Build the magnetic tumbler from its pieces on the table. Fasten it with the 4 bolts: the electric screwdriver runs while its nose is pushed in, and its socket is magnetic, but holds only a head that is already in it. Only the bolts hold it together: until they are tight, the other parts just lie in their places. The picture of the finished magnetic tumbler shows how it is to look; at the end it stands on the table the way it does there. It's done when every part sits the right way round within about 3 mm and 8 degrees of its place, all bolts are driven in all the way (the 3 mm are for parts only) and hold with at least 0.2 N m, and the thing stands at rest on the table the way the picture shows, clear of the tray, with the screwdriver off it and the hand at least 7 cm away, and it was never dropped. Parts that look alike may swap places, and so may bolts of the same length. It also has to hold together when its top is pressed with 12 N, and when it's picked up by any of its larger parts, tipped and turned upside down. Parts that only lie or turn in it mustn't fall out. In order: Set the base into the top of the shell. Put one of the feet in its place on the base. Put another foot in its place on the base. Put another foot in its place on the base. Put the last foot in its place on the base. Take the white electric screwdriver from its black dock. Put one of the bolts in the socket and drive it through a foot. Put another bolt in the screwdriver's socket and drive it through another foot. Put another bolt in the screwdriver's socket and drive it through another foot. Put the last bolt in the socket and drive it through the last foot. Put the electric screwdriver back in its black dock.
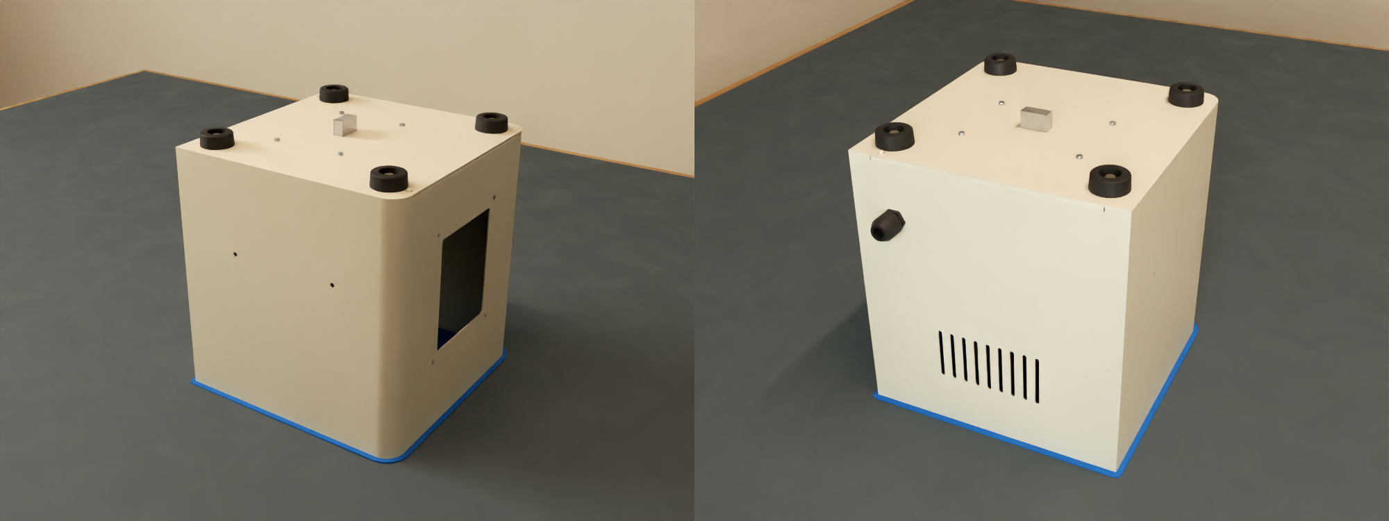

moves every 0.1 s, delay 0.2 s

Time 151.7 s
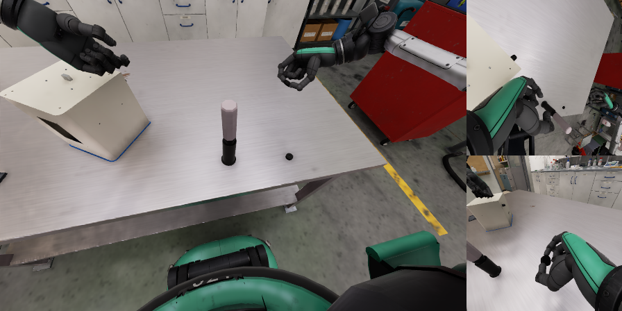C557 R540565356443570457441502581009t518530606i518563608m506545565r490542559l479541553e616532281 L450542339598515488509409459020t517478607i517429607m506457574r490460566l479461559e402557261

R475474498484518509500 L548504509476492488500
R475475498483518509500 L548503509476491488500
R474476497483518510500 L548502508476491488500
R473478496484518510500 L547502509476492488500
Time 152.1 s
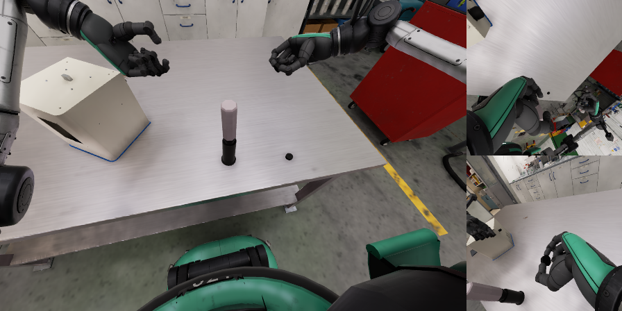C557 R527551355421548461466519592009t518530606i518563608m506545565r490542559l479541553e617530279 L474543344600491500491400498020t517478607i517429607m506457574r490460566l479461559e413560268

R471481496485517509500 L547502508477493488500e524506507
R471483496487515508500 L546502507479493489500e517502505
R474486495490511506500 L540500507483494491500e512499504
R478492495492508504500 L533500507488495494500e507496505
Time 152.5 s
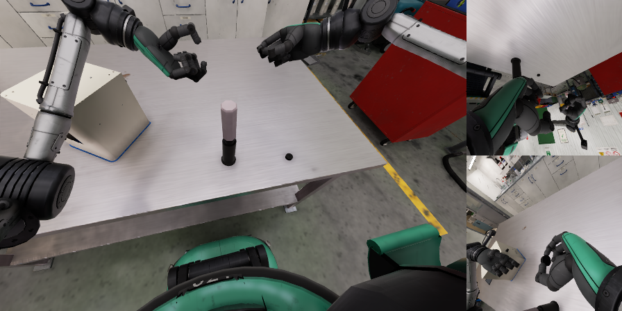C557 R514543354409531473485535592009t518530606i518563608m506544565r490542559l479541553e617528279 L494544349596477516474408528020t517478607i517429607m506457574r490460566l479461559e422563272

R485496497495506503500 L523499505493497496500e502495504
R492499498 L512499503496498498500
R496499498499501501500 L505498502e497495502
R497500499 L503498501
